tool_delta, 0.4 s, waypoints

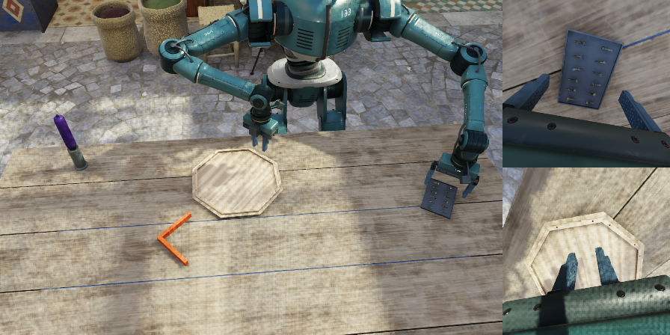R 33 952 956, 0 100 0, 82 0 -58, 30. L 648 1002 812, -1 100 0, -88 -1 47, 110. Base. Camera 1064, 0 75 67, 100 0 0

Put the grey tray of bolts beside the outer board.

L499498548501499501500 B500500500
